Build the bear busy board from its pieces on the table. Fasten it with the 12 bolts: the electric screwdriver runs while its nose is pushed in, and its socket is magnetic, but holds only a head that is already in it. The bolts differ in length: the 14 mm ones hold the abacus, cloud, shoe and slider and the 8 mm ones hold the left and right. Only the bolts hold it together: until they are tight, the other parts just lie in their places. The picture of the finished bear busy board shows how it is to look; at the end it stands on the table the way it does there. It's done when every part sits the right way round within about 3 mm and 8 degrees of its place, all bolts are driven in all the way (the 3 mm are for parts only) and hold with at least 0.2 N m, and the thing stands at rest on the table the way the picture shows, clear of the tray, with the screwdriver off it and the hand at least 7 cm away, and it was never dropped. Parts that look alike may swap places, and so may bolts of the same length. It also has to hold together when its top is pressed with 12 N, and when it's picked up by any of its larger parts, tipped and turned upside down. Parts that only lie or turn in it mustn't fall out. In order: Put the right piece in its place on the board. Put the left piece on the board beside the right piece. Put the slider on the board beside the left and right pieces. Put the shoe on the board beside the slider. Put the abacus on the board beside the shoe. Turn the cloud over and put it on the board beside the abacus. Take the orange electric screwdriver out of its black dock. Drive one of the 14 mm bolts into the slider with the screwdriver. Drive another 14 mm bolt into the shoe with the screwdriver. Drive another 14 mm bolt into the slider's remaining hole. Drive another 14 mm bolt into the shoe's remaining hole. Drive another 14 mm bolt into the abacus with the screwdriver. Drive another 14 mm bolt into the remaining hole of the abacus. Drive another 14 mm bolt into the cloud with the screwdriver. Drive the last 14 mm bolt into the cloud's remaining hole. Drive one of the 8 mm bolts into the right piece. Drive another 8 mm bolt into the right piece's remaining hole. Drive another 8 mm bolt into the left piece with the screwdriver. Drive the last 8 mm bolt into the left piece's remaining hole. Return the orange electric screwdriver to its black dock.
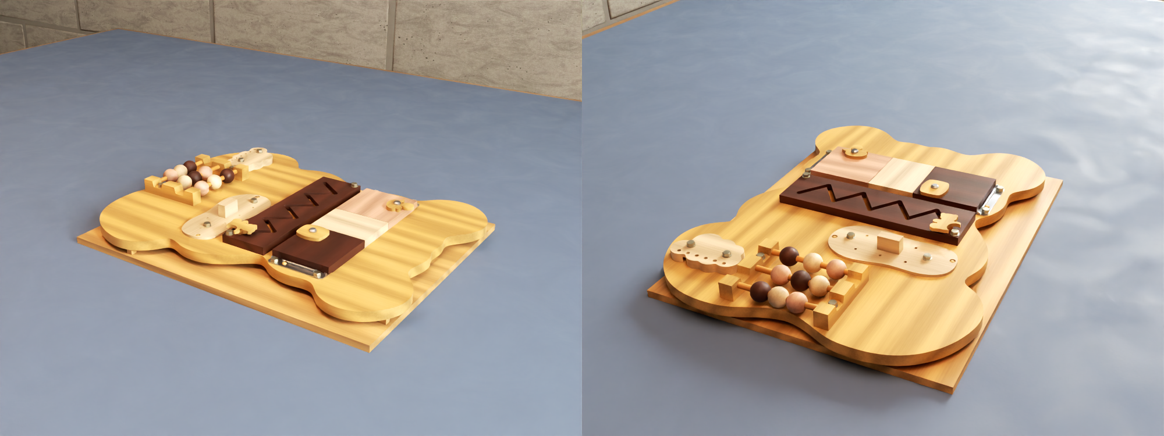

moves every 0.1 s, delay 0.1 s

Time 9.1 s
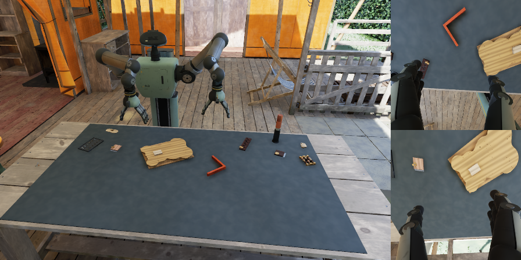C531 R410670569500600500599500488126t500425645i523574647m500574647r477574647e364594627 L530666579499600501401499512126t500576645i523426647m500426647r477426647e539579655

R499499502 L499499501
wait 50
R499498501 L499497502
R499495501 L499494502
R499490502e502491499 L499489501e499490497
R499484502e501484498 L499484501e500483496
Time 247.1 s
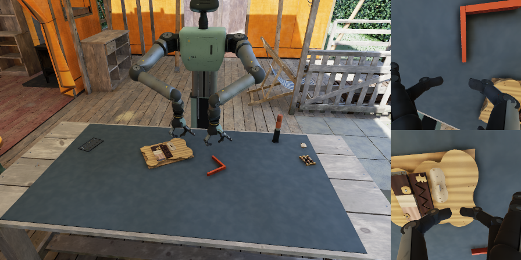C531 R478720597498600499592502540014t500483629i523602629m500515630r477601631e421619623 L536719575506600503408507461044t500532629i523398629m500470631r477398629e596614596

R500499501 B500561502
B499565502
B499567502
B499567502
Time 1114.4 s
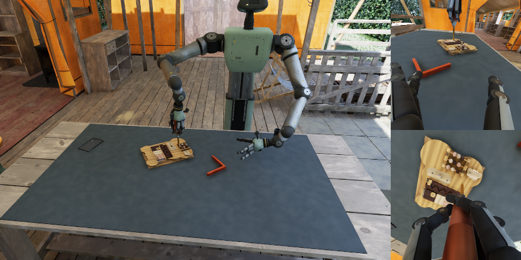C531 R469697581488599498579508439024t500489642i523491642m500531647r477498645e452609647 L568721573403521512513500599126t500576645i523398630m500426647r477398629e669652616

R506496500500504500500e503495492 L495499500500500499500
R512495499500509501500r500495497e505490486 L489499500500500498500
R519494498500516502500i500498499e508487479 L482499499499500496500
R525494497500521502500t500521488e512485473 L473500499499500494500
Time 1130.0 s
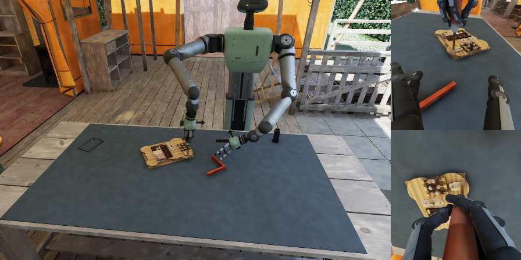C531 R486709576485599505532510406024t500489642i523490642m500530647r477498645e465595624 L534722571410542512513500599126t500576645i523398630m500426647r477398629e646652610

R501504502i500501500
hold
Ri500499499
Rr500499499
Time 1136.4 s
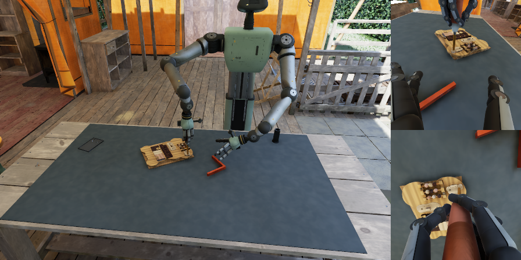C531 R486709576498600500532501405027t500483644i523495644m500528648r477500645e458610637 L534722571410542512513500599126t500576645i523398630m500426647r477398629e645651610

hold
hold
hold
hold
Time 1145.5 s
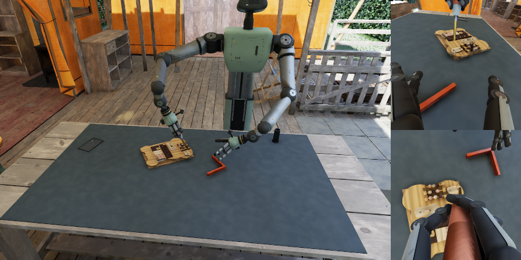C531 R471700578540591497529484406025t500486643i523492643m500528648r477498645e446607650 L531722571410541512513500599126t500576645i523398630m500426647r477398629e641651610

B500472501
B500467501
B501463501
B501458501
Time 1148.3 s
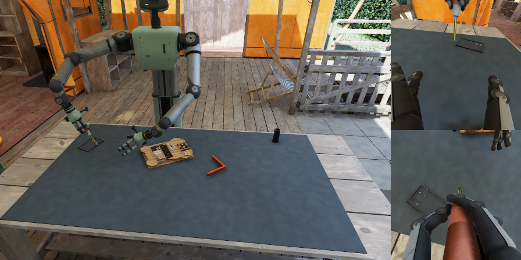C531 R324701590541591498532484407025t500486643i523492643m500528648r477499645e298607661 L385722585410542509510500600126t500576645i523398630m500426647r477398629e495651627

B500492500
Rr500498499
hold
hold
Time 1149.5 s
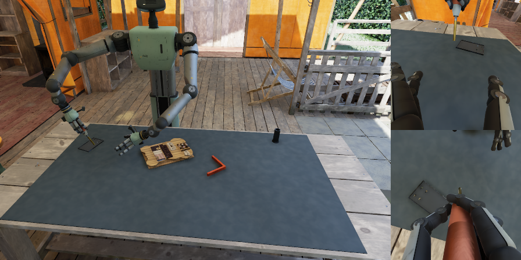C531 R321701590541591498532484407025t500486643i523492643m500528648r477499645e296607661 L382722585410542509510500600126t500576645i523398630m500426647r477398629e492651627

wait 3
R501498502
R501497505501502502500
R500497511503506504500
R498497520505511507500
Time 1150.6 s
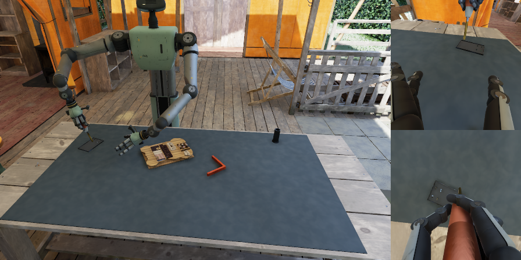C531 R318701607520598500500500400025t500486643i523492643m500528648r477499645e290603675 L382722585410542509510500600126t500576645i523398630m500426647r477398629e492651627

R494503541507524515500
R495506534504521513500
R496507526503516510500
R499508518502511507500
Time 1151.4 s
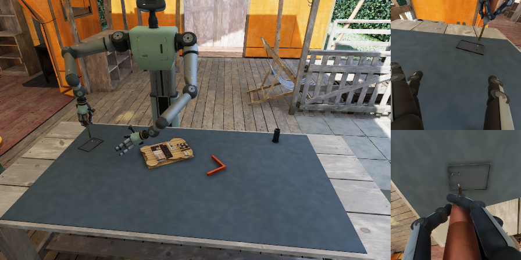C531 R315707625498600505462504408025t500486643i523492643m500528648r477499645e289603681 L382722585410542509510500600126t500576645i523398630m500426647r477398629e492651627

hold
R501498500
Ri500497498
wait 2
Ri500498499
hold
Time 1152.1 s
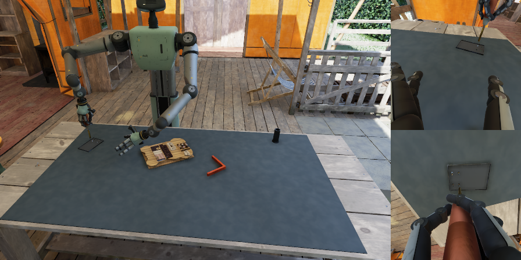C531 R315707625497600505462504407025t500486643i523492643m500528648r477499645e289603681 L382722585410542509510500600126t500576645i523398630m500426647r477398629e492651627

hold
Rr500499500
hold
hold
Rr500498499
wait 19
Ri500499500
hold
hold
Ri500498499
hold
hold
hold
hold
hold
hold
R502499501
R504502500t500527483r500499500
R505505500501501500500
R505506499
R505506499
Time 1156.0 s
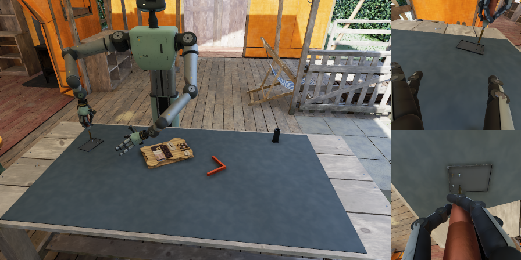C531 R317710625498600506462505408025t500486643i523492643m500528648r477499646e290605679 L382722585410542509510500600126t500576645i523398630m500426647r477398629e492651627

R503505500r500498499
R502503501
R501502502
hold
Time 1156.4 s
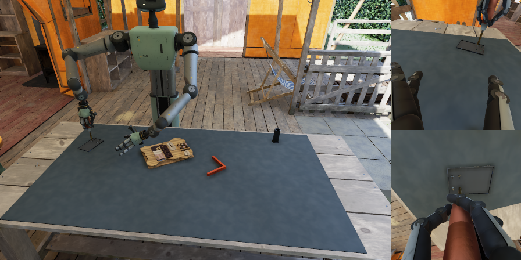C531 R317712624498600506462505408025t500486643i523492643m500528648r477499645e290606678 L382722585410542509510500600126t500576645i523398630m500426647r477398629e492651627

hold
R501498501
Ri500497499
Rr500499500
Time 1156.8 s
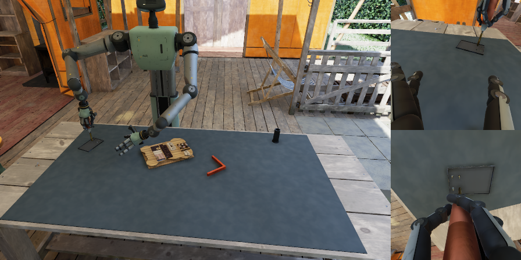C531 R317713624498600506462505408025t500486643i523492643m500528648r477499645e290607678 L382722585410542509510500600126t500576645i523398630m500426647r477398629e492651627

hold
hold
R502499501i500497498r500498499
R502499501500499499500
hold
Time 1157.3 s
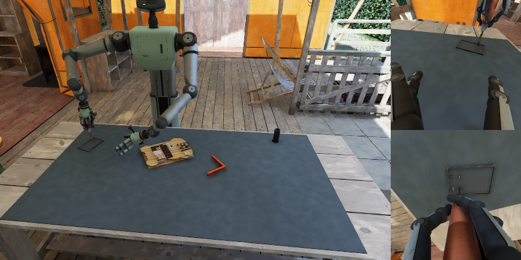C531 R317713624498600506462505408025t500486643i523492643m500528648r477499646e290607678 L382722585410542509510500600126t500576645i523398630m500426647r477398629e492651627

R501498501500500500500i500498499r500499500
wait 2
Rr500498499
R501499501
R501500501
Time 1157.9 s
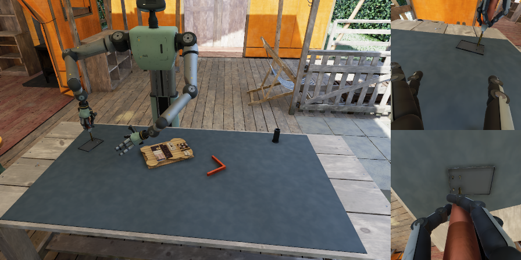C531 R317713625498600506462505408025t500486643i523492643m500528648r477499645e290607678 L382722585410542509510500600126t500576645i523398630m500426647r477398629e492651627

Rr500499500
hold
R501500501
hold
Rr500498499
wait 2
R501500500500498500500r500499500
R500500499500493501500
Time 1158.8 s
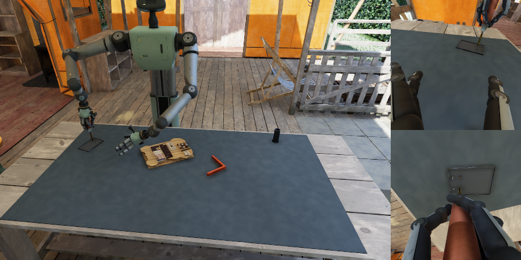C531 R317713624498600506463505407025t500486643i523492643m500528648r477499645e290607678 L382722585410542509510500600126t500576645i523398630m500426647r477398629e492651627

R500500496500485501500
R501500492500477500500e503500490
R502500490499471500500r500498499
R502500488499467500500
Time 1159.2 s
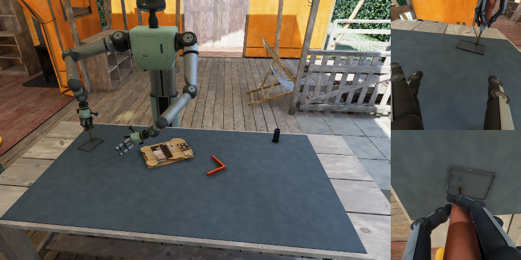C531 R317713621496600505495505400025t500486643i523492643m500528648r477499646e291607675 L382722585410542509510500600126t500576645i523398630m500426647r477398629e492651627

R501500488500465500500
R501500486500464500500r500499500
R501500486500464500500
R501500485499464500500
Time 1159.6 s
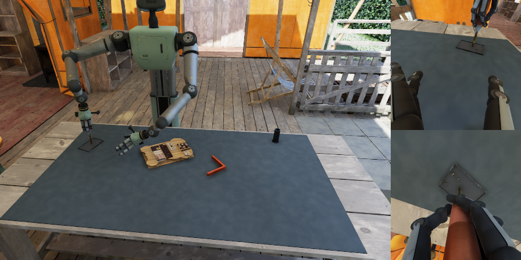C531 R317713615494600503547506412025t500486643i523492643m500528648r477499646e292608671 L382722585410542509510500600126t500576645i523398630m500426647r477398629e492651627

R501501485499465500500
R501501485500464500500r500498499e503499489
R501500486500464500500
R502500485499464500500
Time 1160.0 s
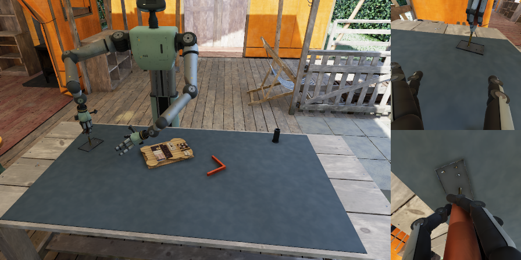C531 R317713608493600500585505448025t500486643i523492643m500528648r477499645e293607668 L382722585410542509510500600126t500576645i523398630m500426647r477398629e493652627

R503500485499464500500
R503499485500465500500
R503498485500465500500
R504499484499464500500
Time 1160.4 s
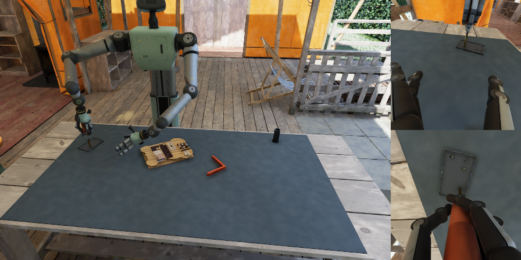C531 R318713601495600497600505500025t500486643i523492643m500528648r477499645e295607664 L382722585410542509510500600126t500576645i523398630m500426647r477398629e493652627

R504500484499467500500m500470489e505497488
R504500486499472500500
R503500487499480500500
R503500489500490500500
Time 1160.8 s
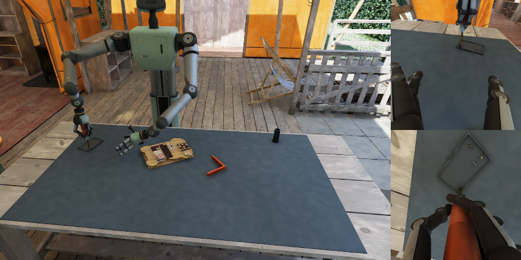C531 R319713595497600494591505541025t500486643i523492643m500528648r477499645e297606660 L382722585410542509510500600126t500576645i523398630m500426647r477398629e493652627

R504500491500499500500
R506500494499504500500
R507500496498506499500
R506500499498506499500
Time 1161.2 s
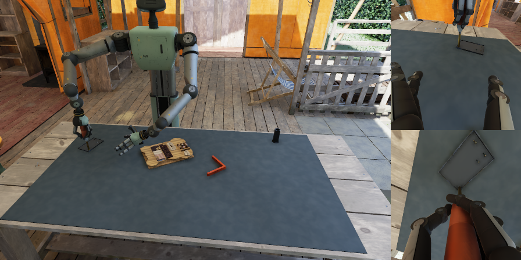C531 R319713592496600496592505539025t500486643i523491643m500528648r477499645e299607657 L382722585410542509510500600126t500576645i523398630m500426647r477398629e493652627

R506500500498504499500
hold
hold
hold
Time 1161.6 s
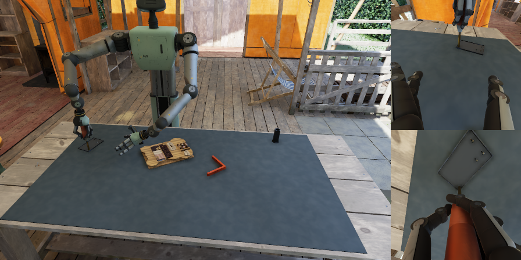C531 R320713593495600496593506537025t500486643i523491643m500528648r477499645e299607656 L382722585410542509510500600126t500576645i523398630m500426647r477398629e493652627

hold
hold
hold
Ri500499500
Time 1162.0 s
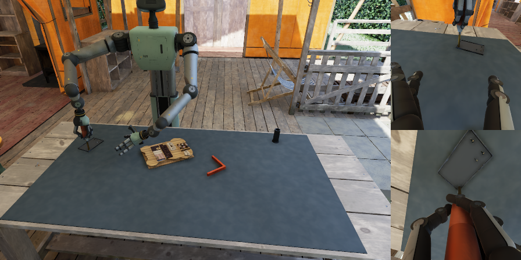C531 R320713593495600496593506537025t500486643i523491643m500528648r477499645e299607656 L382722585410542509510500600126t500576645i523398630m500426647r477398629e493652627

hold
R504499499498499497500
R505499499498497497500
R505499498498494497500
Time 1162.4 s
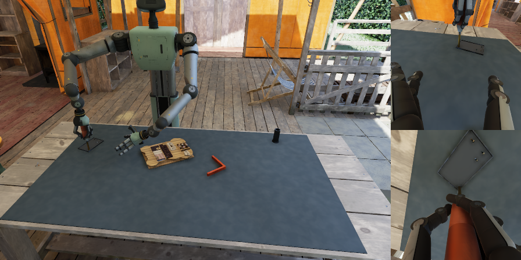C531 R320713593495600496592506539025t500486643i523492643m500528648r477499645e299607656 L382722585410542509510500600126t500576645i523398630m500426647r477398629e493652627

R506498498498491496500
R506496498498490496500
R505495497497490496500i500499499
R504494497498491497500
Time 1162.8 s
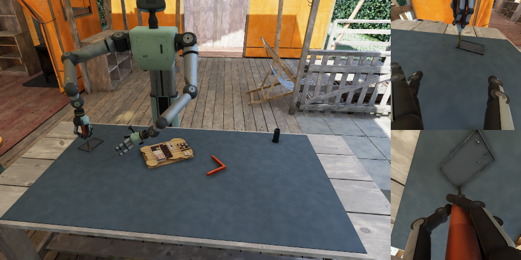C531 R321712591499600494585504553025t500486643i523492643m500528648r477499646e298606657 L382722585410542509510500600126t500576645i523398630m500426647r477398629e493652627

R502492499499494498500t500527484i500498499
R502490498499497498500
R501490498499498499500
R501491498
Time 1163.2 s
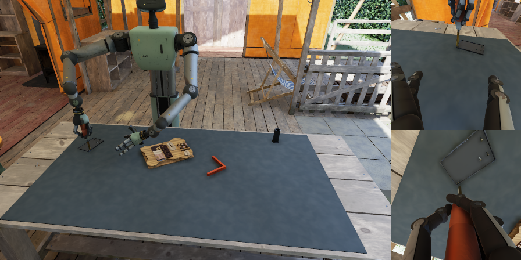C531 R322709590501600493581503558025t500486643i523492643m500528648r477499646e297605658 L382722585410542509510500600126t500576645i523398630m500426647r477398629e493652627

R502493499
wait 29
Rt500526484
Rr500497499
hold
hold
hold
hold
hold
hold
hold
hold
hold
hold
hold
hold
hold
hold
Rt500526485
hold
hold
hold
hold
hold
hold
hold
hold
hold
hold
hold
hold
hold
hold
hold
hold
hold
hold
hold
Rr500496498
hold
hold
hold
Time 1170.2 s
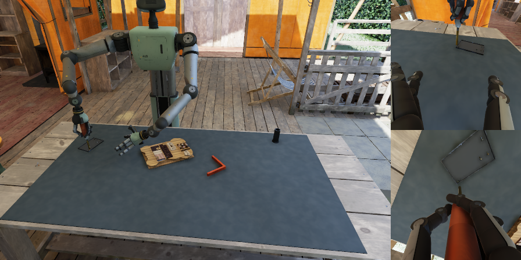C531 R322708589501600493581503558025t500486643i523492643m500528648r477499646e297605658 L382722585410542509510500600126t500576645i523398630m500426647r477398629e493652627

R501497501500503500500
R500496502500507501500
R499494503500513501500
R498492503500520500500
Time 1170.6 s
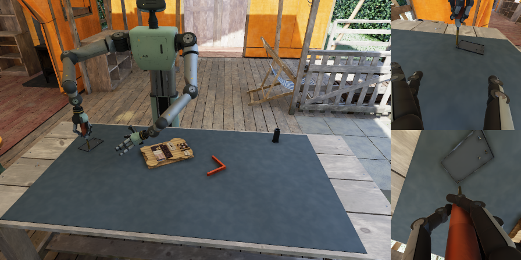C531 R321707590500600493587504549025t500486643i523492643m500528648r477499646e297605658 L382722585410542509510500600126t500576645i523398630m500426647r477398629e493652627

R496491504500528500500
R495491506500535500500
R496494505500533500500e500499500
R497498504499527501500
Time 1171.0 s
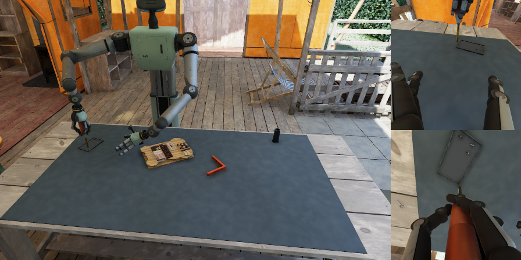C531 R319705592496600493600504504025t500486643i523492643m500528648r477499646e296605660 L382722585410542509510500600126t500576645i523398630m500426647r477398629e493652627

R498502502499519501500
R499505502500511500500
R501505500500505500500
R502504501500502500500
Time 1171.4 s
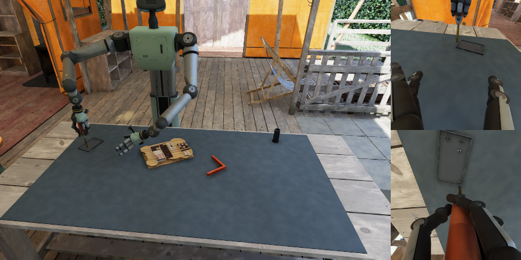C531 R318707592494600494599505484025t500486643i523492643m500528648r477499646e297606659 L382722585410542509510500600126t500576645i523398630m500426647r477398629e493652627

R502502501
R501499501m500470488
hold
hold
Ri500497498
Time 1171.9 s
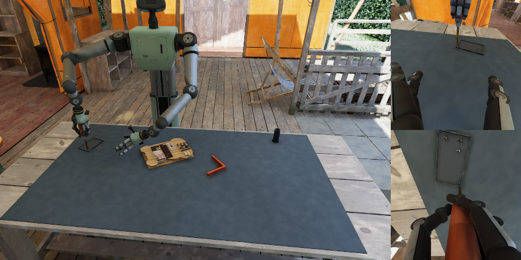C531 R318708592494600494599505483025t500486643i523492642m500528648r477499646e297607659 L382722585410542509510500600126t500576645i523398630m500426647r477398629e493652627

hold
hold
Ri500498499
hold
hold
hold
hold
hold
hold
hold
hold
hold
hold
Ri500499499
hold
hold
Ri500499500
hold
hold
hold
Ri500498499
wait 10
R502499503
R502501505
R502504508499500500500
R502506510
